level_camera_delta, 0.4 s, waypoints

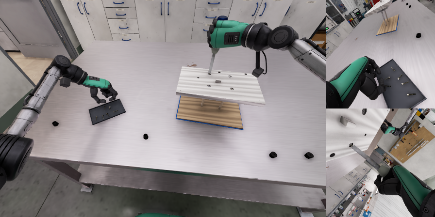R 176 202 535, -6 11 99, -98 16 -8, 0, tips 35 64 102, 20 38 67, 6 37 67, -10 33 63, -22 31 60. L -261 459 447, 9 98 -16, -92 2 -38, 4, tips 17 -33 106, 18 -61 108, 7 -44 74, -10 -40 66, -21 -40 60. Base. Head 6 39. Camera 490, -1 75 66, 100 2 0

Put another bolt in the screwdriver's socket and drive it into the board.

R500505500500500500500t499501499i500506490m500508493r499511491l499510488 L500500500500500500499t500500500i500500501m500500500r500500500l500500500 B500500500 E500500
